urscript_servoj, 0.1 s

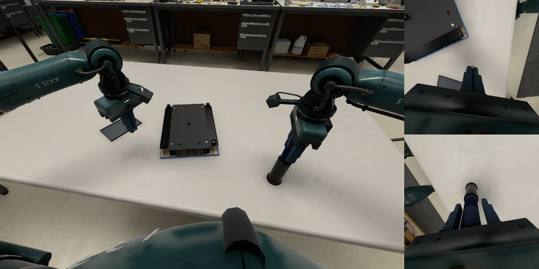R joints 92 44 -90 109 -88 91 -20, 434 -172 907, 0 0 -100, 100 -10 0, 46. L joints 82 61 -76 109 -94 98 -65, 440 290 914, 3 3 -100, -93 37 -1, 2. Torso joints 327. Base. Head 10 45. Camera 109 14 1258, 70 12 -71, 17 -98 0
servoj([1.6037, 0.7753, -1.5690, 1.8939, -1.5393, 1.5884, -0.3574]) # right
rq_move(149) # right
servoj([1.4261, 1.0561, -1.3296, 1.8945, -1.6416, 1.7090, -1.1293]) # left
rq_move(251) # left
set_torso([0.327])
set_base([0.000, 0.000, 0.0000])
set_head([0.1739, 0.7870])

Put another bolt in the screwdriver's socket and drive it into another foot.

servoj([1.5886, 0.7764, -1.5760, 1.8949, -1.5547, 1.5741, -0.3577]) # right
rq_move(255) # left
set_head([0.1734, 0.7882])
